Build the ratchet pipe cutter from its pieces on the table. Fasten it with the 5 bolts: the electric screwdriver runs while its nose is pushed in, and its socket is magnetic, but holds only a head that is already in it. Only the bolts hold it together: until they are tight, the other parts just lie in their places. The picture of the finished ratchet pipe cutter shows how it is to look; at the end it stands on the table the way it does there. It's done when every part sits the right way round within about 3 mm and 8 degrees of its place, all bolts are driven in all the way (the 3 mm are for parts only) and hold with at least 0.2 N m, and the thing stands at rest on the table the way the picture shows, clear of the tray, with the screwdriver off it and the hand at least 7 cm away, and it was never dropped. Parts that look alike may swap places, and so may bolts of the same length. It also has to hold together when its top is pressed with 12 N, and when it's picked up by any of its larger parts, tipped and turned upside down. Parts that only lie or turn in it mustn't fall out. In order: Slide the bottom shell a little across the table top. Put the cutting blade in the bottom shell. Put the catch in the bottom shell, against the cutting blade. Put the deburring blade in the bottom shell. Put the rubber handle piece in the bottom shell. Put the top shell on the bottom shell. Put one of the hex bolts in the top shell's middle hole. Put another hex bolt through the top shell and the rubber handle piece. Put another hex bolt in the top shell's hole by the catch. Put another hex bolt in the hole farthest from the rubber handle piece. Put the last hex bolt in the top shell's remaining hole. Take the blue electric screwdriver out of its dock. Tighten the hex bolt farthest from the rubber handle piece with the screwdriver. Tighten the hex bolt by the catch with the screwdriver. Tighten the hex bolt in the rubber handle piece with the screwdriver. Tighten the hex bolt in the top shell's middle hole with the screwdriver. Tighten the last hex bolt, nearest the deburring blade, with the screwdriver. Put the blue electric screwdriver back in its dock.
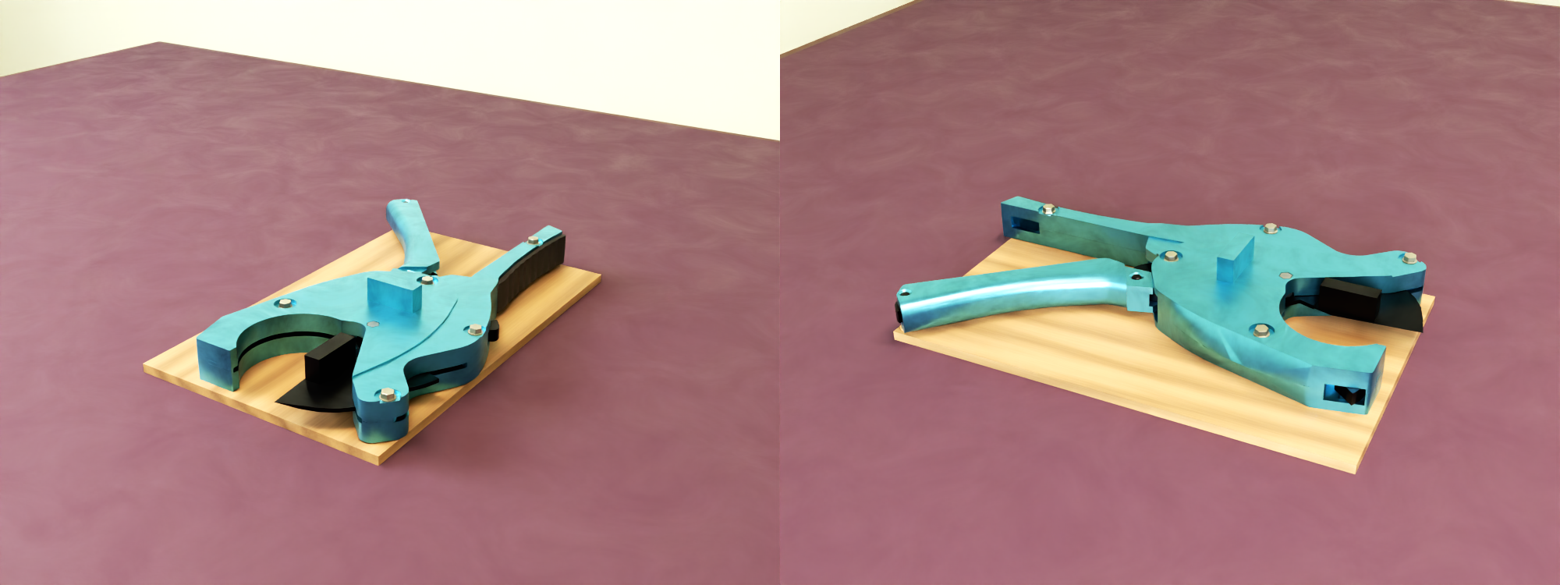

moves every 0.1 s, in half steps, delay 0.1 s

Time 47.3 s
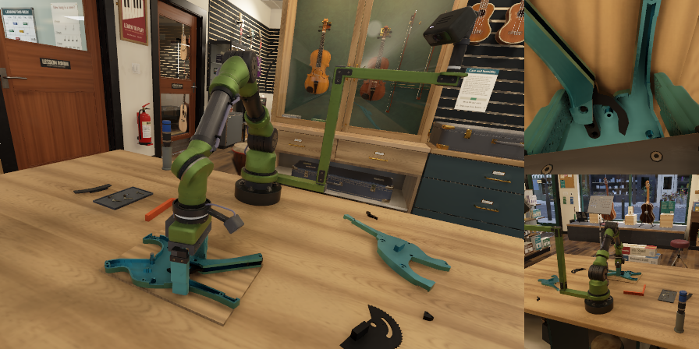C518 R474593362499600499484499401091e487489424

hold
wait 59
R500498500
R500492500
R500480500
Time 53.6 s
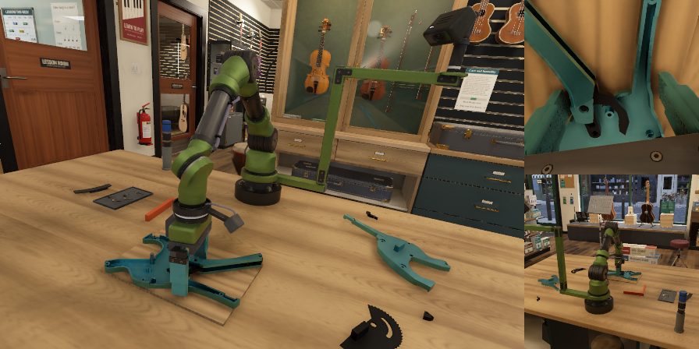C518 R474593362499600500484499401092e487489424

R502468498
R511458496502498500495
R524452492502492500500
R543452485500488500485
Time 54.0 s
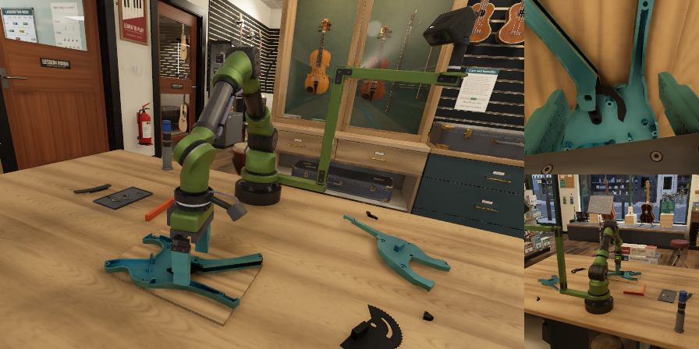C518 R476584362499600500487500401088e489486426

R562454480500482500500
R575460474500478500489
R584466471500476500500
R590474472500476500488
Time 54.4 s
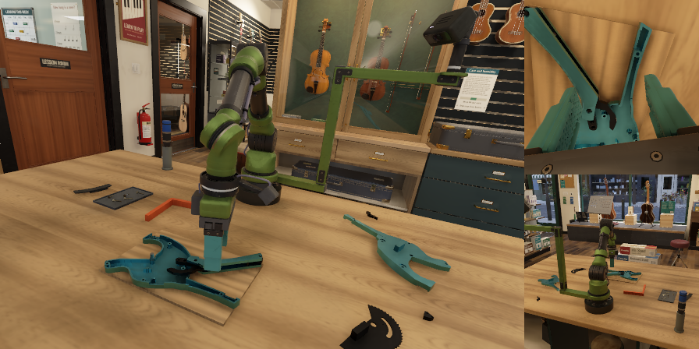C518 R489576357499600500500500400066e494484427

R590482472500474498500
R588488472500474500489
R590490472500474500500
R590496472500474500492
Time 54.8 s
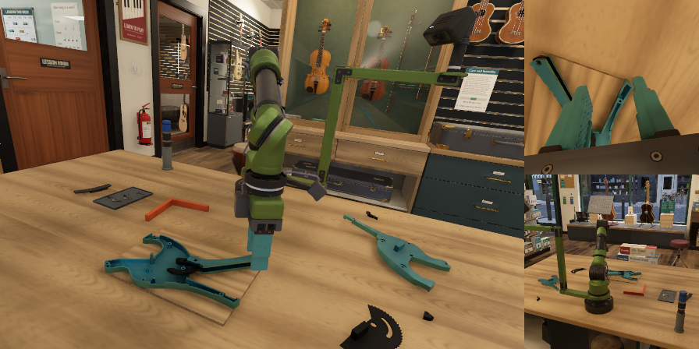C518 R508572352499600500518500402043e501486424

R588500470500476500500
R590506471500476500495
R590508471500474498500
R588514472500474498500
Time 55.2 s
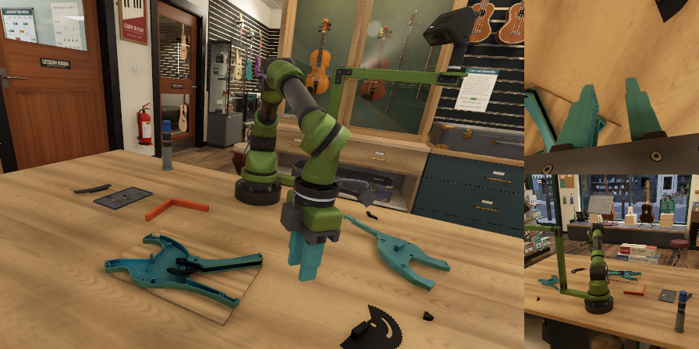C518 R530573345499600500539501408030e511494417

R586522472500474500500
R581528475498476500500
R571530477498480500500
R556524481500486500500
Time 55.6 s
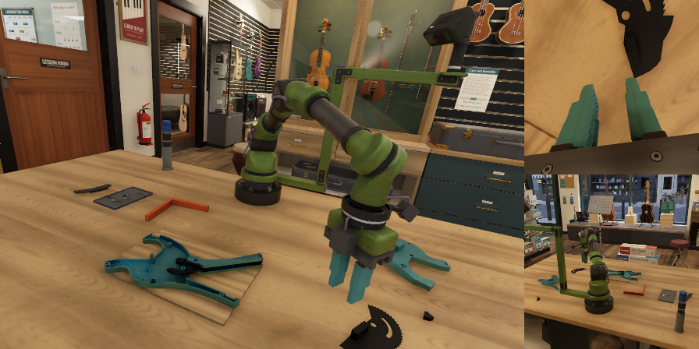C518 R547578339499600500554500416030e521505411

R537518486500490500500
R519510493
R509504497
hold
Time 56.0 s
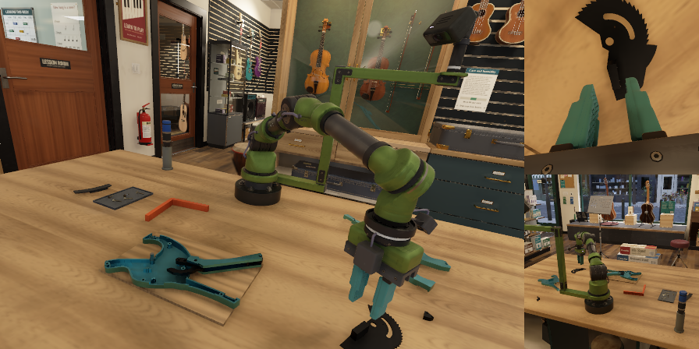C518 R552581338499600500558501418030e524511409

R500500500
hold
hold
R500500500500498500500
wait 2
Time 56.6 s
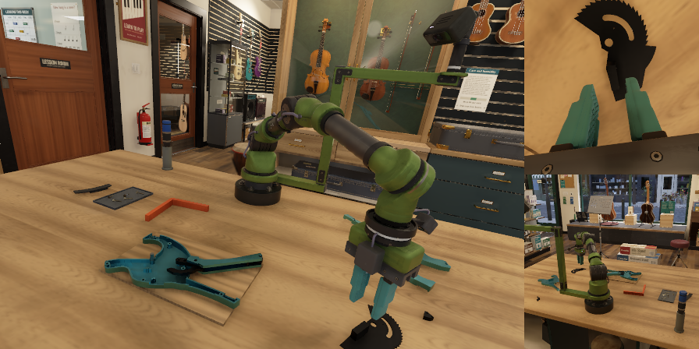C518 R552581338499600500558500419030e524511409

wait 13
R500506500
R498514498
R498526498
R498536498498502498500
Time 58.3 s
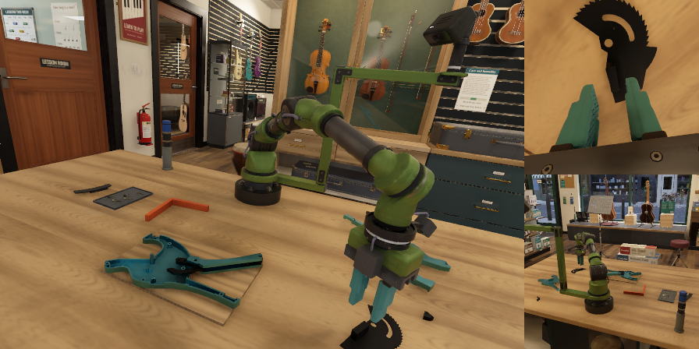C518 R552583337499600500558500419030e524512409

R498542500e487510492
R496540497
R498534498
R500526498
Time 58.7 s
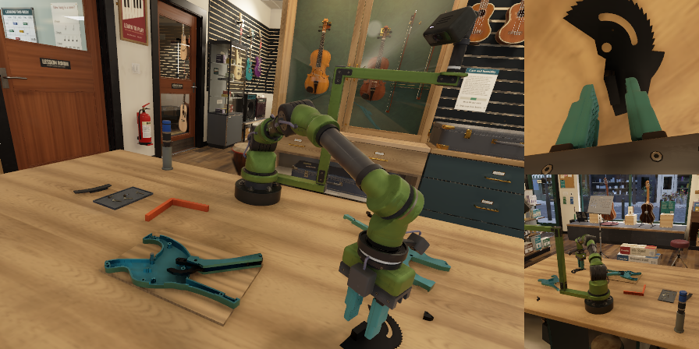C518 R552592337500600499558499418030e523515407

R500516500
R500510500
hold
hold
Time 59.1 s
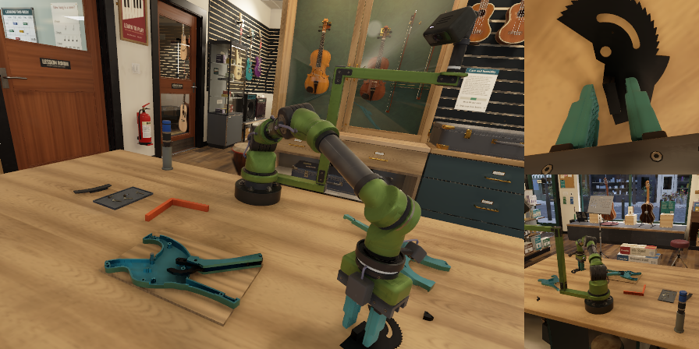C518 R552594337500600499558499418030e523516406

R500500500500500500470
hold
hold
hold
hold
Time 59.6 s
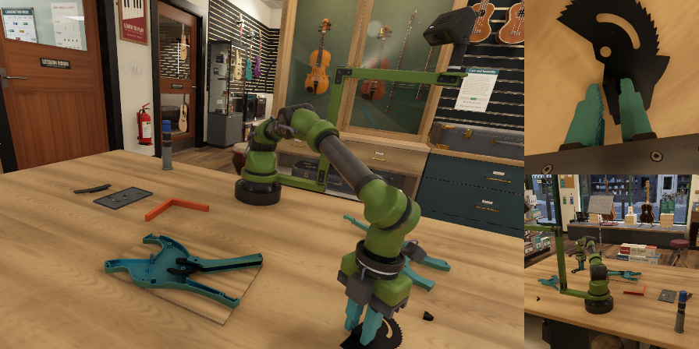C518 R552594337500600499558499418010e523516406

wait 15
R500498500
R500492500
R498482500
R491470503500504500500
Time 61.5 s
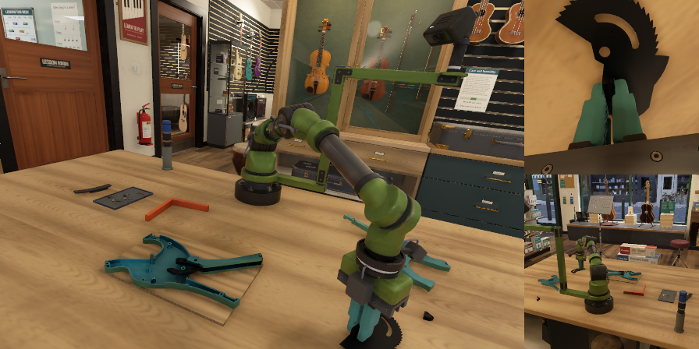C518 R552593337500600499558499418010e523516406

R478460509500508500500
R459452513500510498500
R442452521500514498500
R429456525500520500500
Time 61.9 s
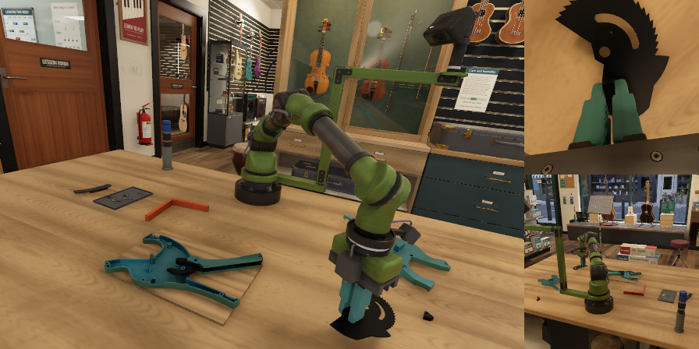C518 R544584340501600499551499414010e517505410

R418462527500522500500
R412468528502524500500
R412474530502524500500
R410476531502524500500
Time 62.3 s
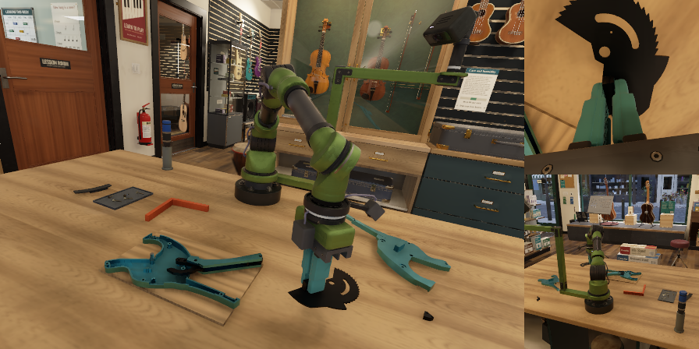C518 R528577345500600499538499407010e510496415

R410478531502524500500
R412480532500524500500
R412484530500522500500
R410486529502522500500e461478526
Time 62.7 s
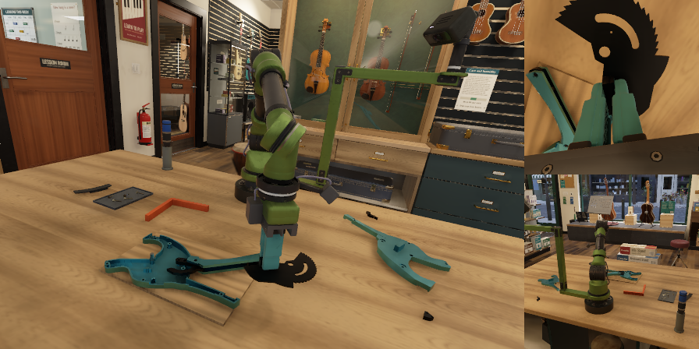C518 R509573352500600499521499402010e502487423

R412490530502524500500
R412492530500524500500
R412494530500524500500
R412496530502524500500
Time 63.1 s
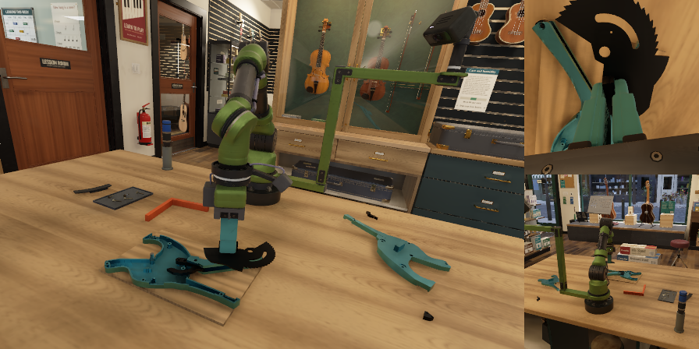C518 R490571358500600500504500400010e495483428

R412498532502522502500
R413502532500522500500
R412504530500524500500
R412508530500524500500
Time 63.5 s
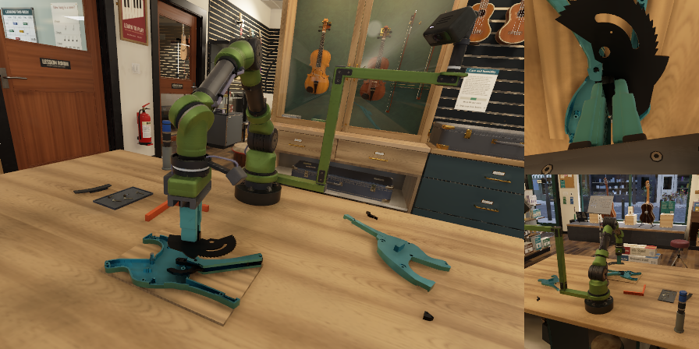C518 R471571364500600500487500401010e489481432

R412512530500524500500
R412518532500522502500
R418522527500522502500
R431530523502518500500
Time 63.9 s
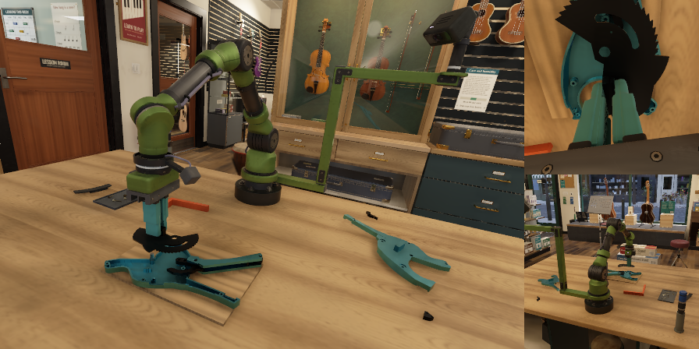C518 R452575371500600500470500405010e483482433

R446532517500514500500
R468532511500508500500
R485526504500504500500
R494518501
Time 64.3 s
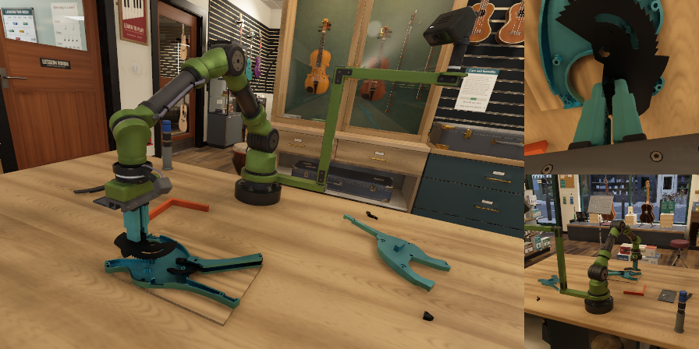C518 R442582374500600501461501408010e477486431

R498510502
hold
hold
hold
